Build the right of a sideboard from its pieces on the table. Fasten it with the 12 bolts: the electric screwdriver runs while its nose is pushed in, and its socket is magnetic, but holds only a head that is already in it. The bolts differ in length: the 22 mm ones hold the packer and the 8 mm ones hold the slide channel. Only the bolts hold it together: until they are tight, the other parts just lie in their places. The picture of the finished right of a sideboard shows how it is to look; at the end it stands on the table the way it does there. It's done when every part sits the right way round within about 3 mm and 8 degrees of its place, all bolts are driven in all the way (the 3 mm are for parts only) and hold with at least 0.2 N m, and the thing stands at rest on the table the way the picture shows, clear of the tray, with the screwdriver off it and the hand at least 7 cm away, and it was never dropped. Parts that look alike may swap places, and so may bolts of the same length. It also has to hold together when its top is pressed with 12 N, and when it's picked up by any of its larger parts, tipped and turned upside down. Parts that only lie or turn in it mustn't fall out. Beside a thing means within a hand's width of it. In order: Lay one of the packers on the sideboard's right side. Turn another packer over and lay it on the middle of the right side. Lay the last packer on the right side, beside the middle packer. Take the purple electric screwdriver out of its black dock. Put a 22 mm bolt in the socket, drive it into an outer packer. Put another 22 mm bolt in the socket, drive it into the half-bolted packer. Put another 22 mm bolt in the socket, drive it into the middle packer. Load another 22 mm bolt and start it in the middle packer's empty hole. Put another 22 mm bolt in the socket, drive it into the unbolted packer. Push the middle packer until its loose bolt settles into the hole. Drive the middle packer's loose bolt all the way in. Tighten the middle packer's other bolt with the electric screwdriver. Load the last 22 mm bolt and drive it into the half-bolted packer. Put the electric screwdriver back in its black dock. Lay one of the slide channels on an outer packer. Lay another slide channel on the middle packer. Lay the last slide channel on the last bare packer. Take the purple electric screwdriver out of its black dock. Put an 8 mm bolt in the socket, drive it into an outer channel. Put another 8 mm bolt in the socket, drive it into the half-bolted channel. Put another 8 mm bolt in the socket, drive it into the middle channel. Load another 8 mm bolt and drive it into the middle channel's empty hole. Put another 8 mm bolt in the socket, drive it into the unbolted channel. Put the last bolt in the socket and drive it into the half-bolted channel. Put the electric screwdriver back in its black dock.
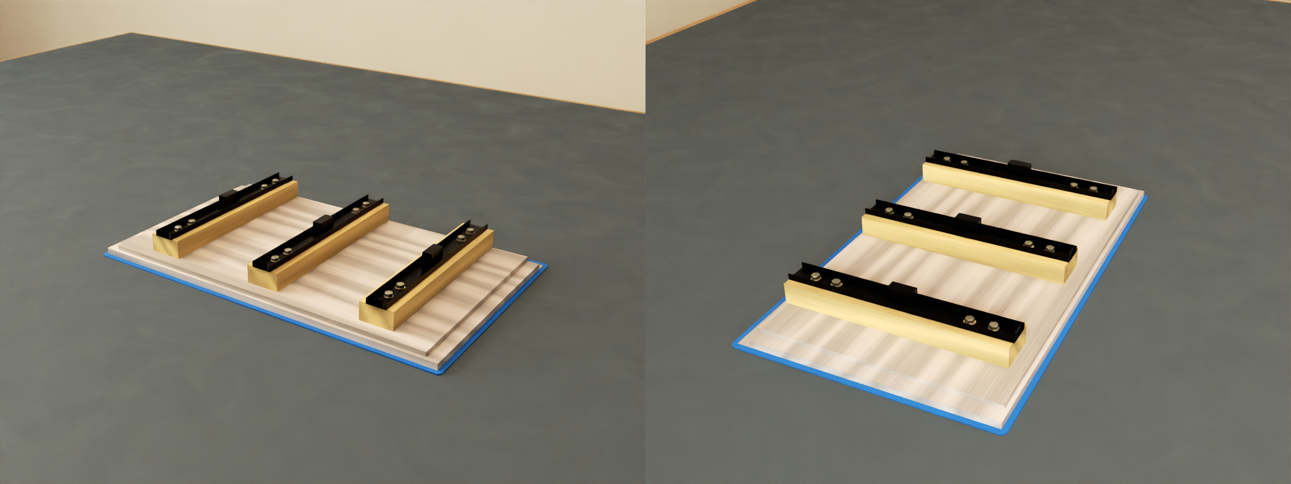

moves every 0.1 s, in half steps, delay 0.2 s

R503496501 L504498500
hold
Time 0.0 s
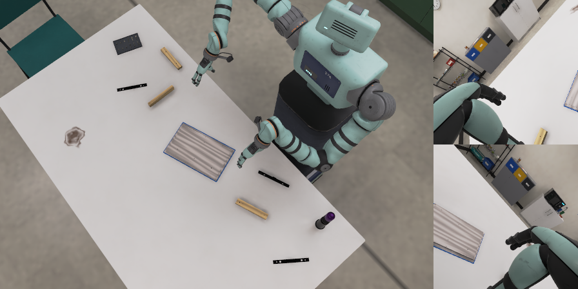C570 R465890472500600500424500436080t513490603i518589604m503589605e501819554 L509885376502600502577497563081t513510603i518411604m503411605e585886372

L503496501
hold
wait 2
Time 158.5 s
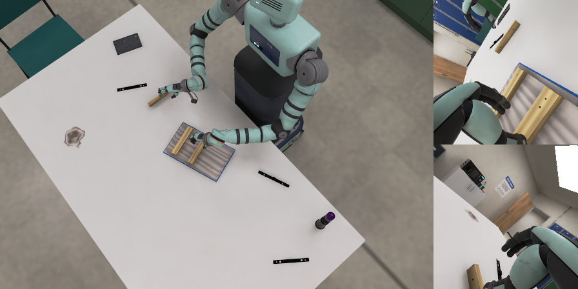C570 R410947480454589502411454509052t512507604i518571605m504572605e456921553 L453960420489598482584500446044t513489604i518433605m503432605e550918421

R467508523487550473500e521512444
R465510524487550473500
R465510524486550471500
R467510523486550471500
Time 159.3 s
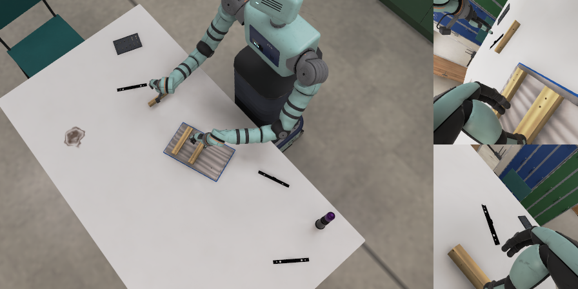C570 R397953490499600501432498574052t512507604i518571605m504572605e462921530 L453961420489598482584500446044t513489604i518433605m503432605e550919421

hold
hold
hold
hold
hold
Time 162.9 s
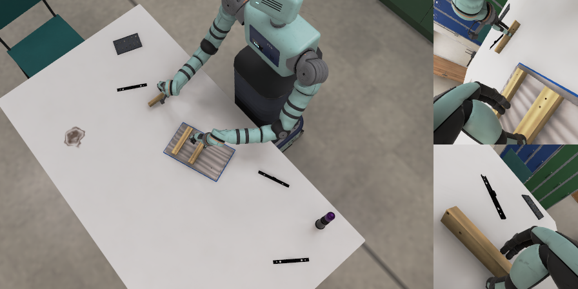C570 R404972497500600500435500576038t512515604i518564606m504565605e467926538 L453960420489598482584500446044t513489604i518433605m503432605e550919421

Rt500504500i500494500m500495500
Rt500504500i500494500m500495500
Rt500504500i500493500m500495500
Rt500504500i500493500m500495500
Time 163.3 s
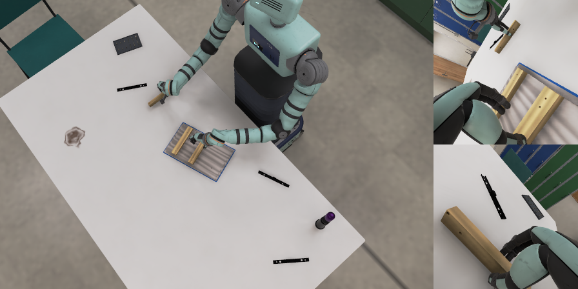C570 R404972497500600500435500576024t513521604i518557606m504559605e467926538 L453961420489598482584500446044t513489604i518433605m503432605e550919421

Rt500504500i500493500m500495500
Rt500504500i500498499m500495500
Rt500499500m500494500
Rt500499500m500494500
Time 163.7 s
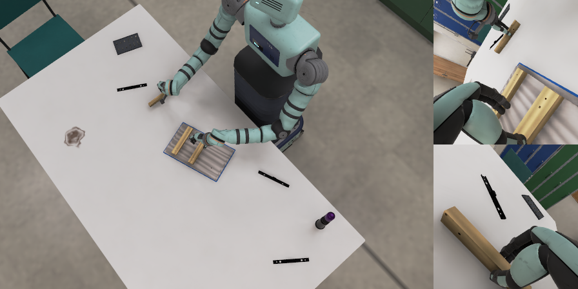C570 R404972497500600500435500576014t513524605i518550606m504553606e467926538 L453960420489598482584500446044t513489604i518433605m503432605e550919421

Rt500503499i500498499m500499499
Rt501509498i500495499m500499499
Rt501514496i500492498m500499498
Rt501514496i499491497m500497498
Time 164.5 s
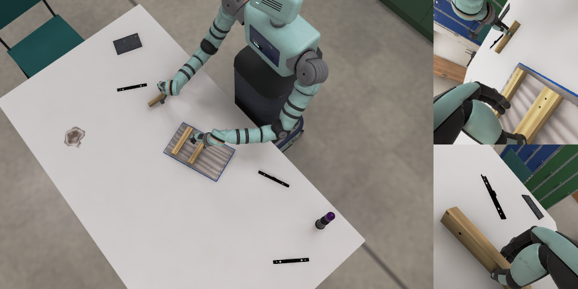C570 R404972497500600500435500576011t512526604i517549605m504550605e467926538 L453961420489598482584500446044t513489604i518433605m503432605e550919421

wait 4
R502494499 L503496501502498499500i500499500
R502476499e495496498 L502486499509492495500
R503456498501498502500 L501472497516484491500t500502500i500499500m500499500
R511444487506488506500 L500458496527474487500i500499500
R522438474510478513500 L501448493534466483500t500502500i500498500m500498500
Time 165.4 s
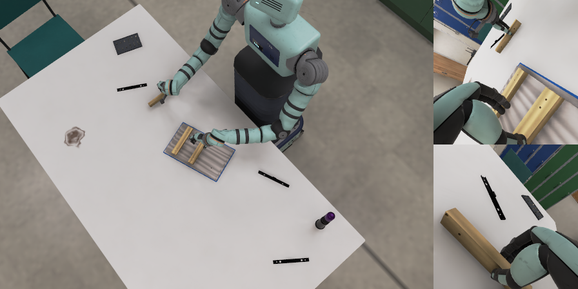C570 R404968496500600500435500576011t512526604i517549605m504550605e467926538 L453959420492599486587500450044t513489604i518432605m503432605e549918421

R533446461515468519500 L501444493538462481500
R540456450520462523500 L502446495539462480500t500502500i500498500m500498500
R546462444522458527500i500491497e494498506 L502446495537464479500
R548466443522454527500 L501446493537464479500t500502500i500498500m500498500
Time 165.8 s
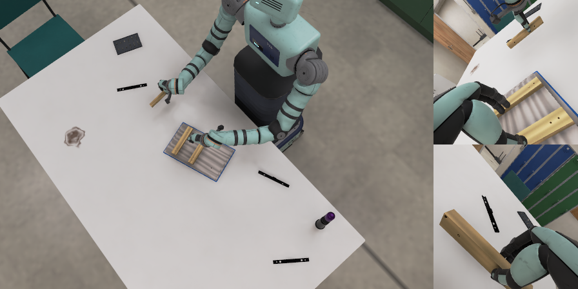C570 R409957490488599508422486561011t512526604i517549605m504550605e470927537 L452948419506599512597497474048t513491604i518430605m503431605e545913418

R546466444522454527500 L500446496539462480500i500499500
R546462444520454528500 L500446496538462481500t500502500i500498500m500498500
R547462446519454526500 L502448496538462481500i500499500
R548462447521454525500m500497499e467482494 L502448496538462481500t500502500i500498500m500498500
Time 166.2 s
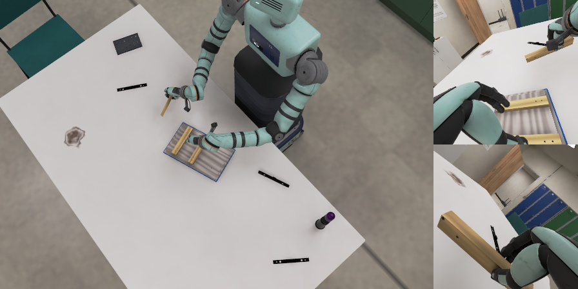C570 R418949477463591516412460527010t512526604i518549605m504550605e467926538 L452936418513589543599485500051t513493604i518429605m503429605e542909414

R547462446522454527500 L502448496538464481500
R546466444522454527500 L502448495538464481500
R545466445521454525500 L502458496530470483500
R544464448519454526500e454460475 L502470499521480488500
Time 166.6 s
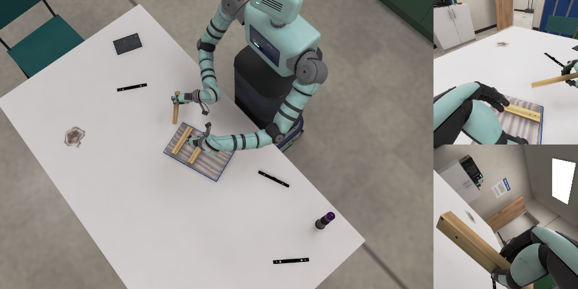C570 R428941464440579513420441488010t512526604i518549605m504550605e461922535 L452925417509571570592467521055t513494605i518427605m503427605e542905410

R544464448520454528500t502512497 L501482502511490496500
R542466449522454527500
R544464448522454527500 L503498501500500500500
R542464449522454527500e453436458
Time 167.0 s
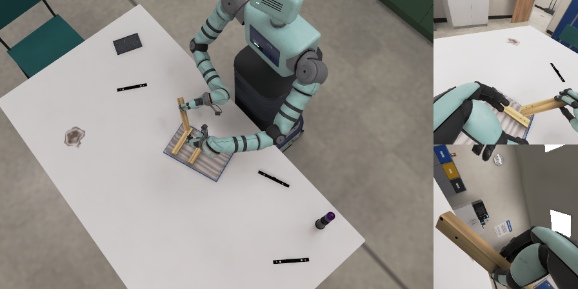C570 R438933452422563500445431453010t512526604i518549605m504550605e451913529 L452919417504560580586458528055t513494604i518427605m503427605e542904409

R540464450521452525500 L501496502
R539464451521454525500
R530470460516464521500
R521478472512474514500
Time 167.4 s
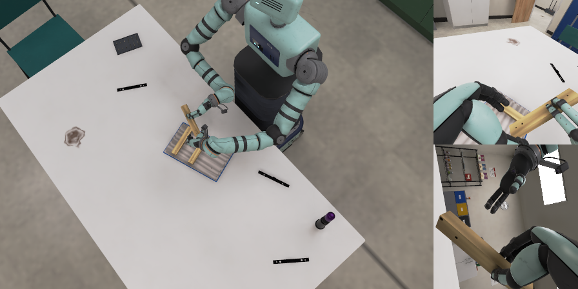C570 R447926439414547480480434428010t512526604i518549605m504550605e442899520 L452919416504560580586458528055t513494605i518427605m503427605e542904409

R513486486508486507500
hold
hold
hold
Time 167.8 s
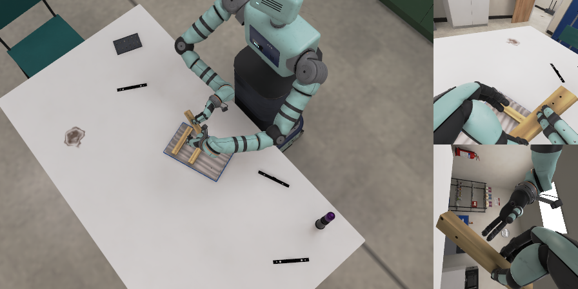C570 R451922434414541470499439421010t512526604i518549605m504550605e440893517 L452919416504560580586458528055t513494604i518427605m503427605e542904409

hold
Rt503512497
hold
hold
Rt502512496i499491496
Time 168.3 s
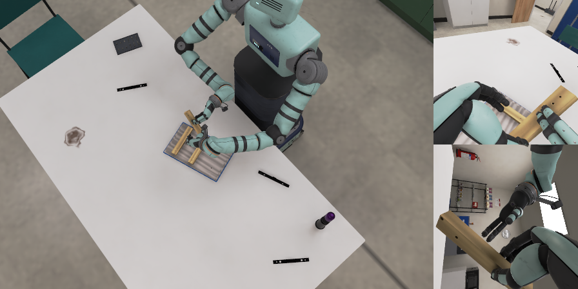C570 R451922434414541470499439421010t512526605i518549605m504550605e440893517 L452919416504560580586458528055t513494605i518427605m503427605e542904409

hold
hold
hold
hold
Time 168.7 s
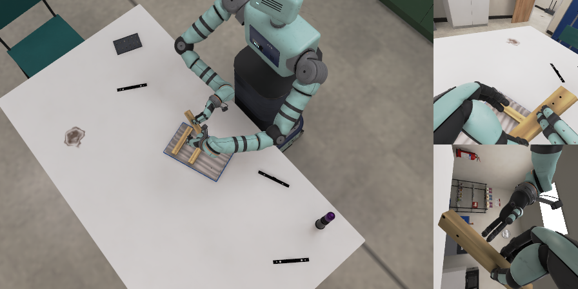C570 R451922434414541470498439421010t513526605i518549605m504550605e440893517 L452919417504560580586458528055t513494605i518427605m503427605e542904409

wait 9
Rt501512497 L501508518502502503500t500499500i500501500
L499526542505504509500t500495500i500504500m500502500
L498534554503504510500t500493500i500505500
Rt502512496 L499530547501502506500t500493500i500505500m500503500
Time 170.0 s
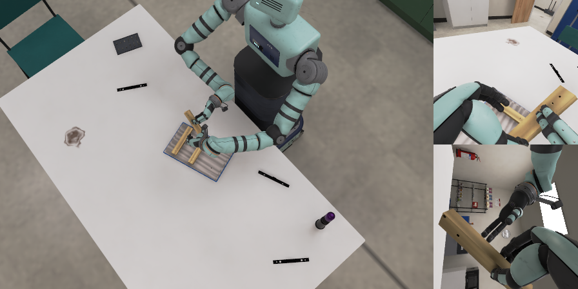C570 R451922434414541470498439421010t513526605i518549605m504550605e440893517 L452921419504559580587459526055t513494604i518427605m503427605e543907411

L499518531t500493500i500505500m500504500
L501506513t500494500i500504500m500504500
Lt500495499i500504500m500504500
Lt500503500i500499500m500502500
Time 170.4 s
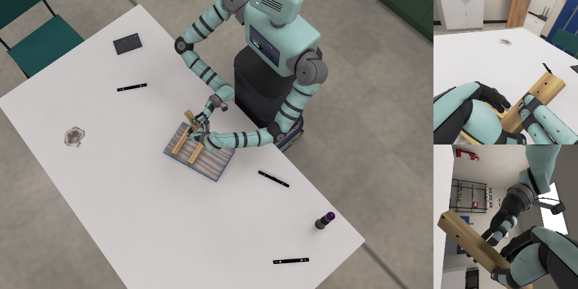C570 R451922434414541470498439421010t512526604i518548605m504550605e440893517 L452927427503559581589462525042t513486605i518433605m503431605e544911415

Lt500497500i500505500m500504500
Lm500505500
hold
Lt500496500i500505500m500505500
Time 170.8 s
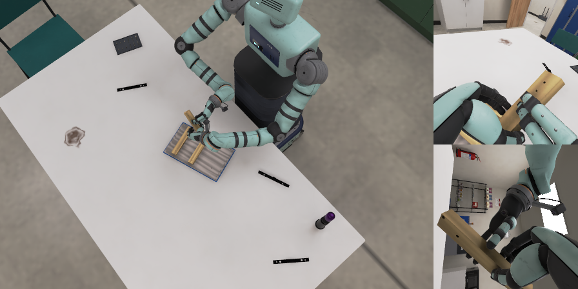C570 R451922434414541470498439421010t512526604i518548605m504550605e440893517 L452927428503559581589462525033t513483604i518438605m503436605e544911415

Lt500496500i500505500m500505500
Li500505500m500505500
Lt500501500i500499500m500505500
R501498502 Li500499500m500505500
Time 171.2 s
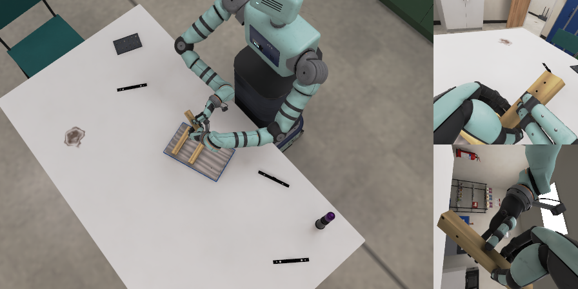C570 R451922434414541470498439421010t512526604i518548605m504550605e440893517 L452927428503559581589462525026t513480605i518442605m503441605e544911415

Lt500496499i500503499m500500499
Lt500490498i500507499m500500499
Li500506499
Lt500492499
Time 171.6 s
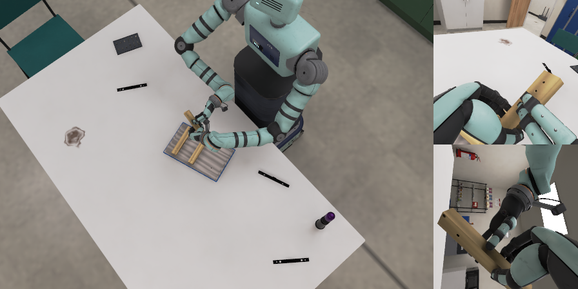C570 R451922434414541470498439421010t512526604i518548605m504550605e440893517 L452927427503559581589462525025t513480604i518443605m503442605e544911415

Lt501493499m500502500
hold
hold
hold
hold
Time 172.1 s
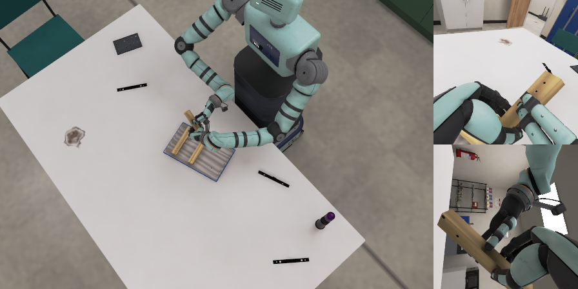C570 R451922434414541470498439421010t512526604i518548605m504550605e440893517 L452927427503559581589462525024t513479605i518443605m503442605e544911415

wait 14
Rt501508498i500494498m500498499
Rt500502500i500499500m500499500
Rt500499500i500501500m500501500
R503496501t500499500i500501500m500502500
R506494503t500501500i500499500m500500499e500494496
R518488508t500500499i500500499m500501500
R530482513t500497499i500503499m500503500
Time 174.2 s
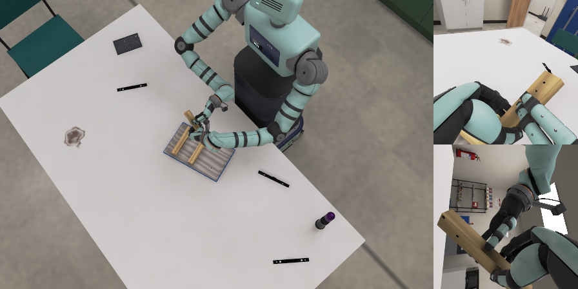C570 R451922434414541470498439421014t512524605i518550605m503551605e440892517 L452927428503559581589462525024t513479605i518443605m503442605e544911415

R541476523499500498500t501491499i500512499m500511500
R536476535500500496500t501486500i500518501m500515500 L503498501498502501500
R496492546502502492500t500485500i500518501m500516500e483500535 L505504497495506503500
R455510555502504487500t500490500m500512500 L510514490488514507500
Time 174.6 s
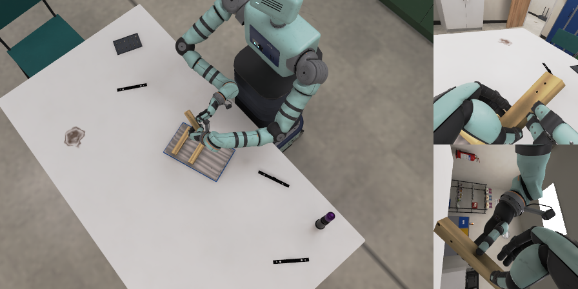C570 R458918437415543470498439421025t513519604i518557604m503557605e441896519 L452927427503559581589462524024t513479605i518443605m503442605e544911415

R432520559503504485500t500495500e456470569 L519528480476526514500
R425522558505504484500 L526540474465536520500
R426522551505504481500e461454566 L529546470461542520500
R429522545504504479500 L531548469461542520500
